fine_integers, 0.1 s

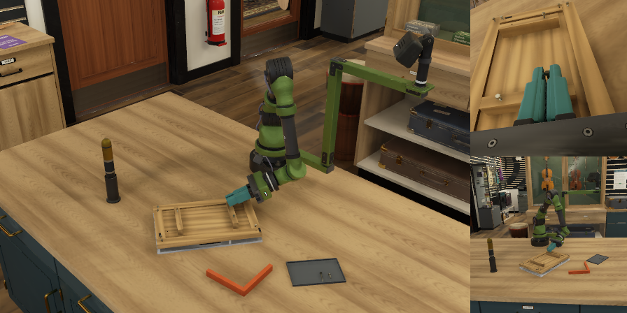R 334 124 74, 76 -52 -39, -56 -83 0, 6. Camera 1329 1145 1051, -61 -61 -50, -71 70 0
33426,12359,7358,22720,-6952,15102,603

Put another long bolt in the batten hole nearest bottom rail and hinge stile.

33239,12512,7227,21621,-6626,16314,0
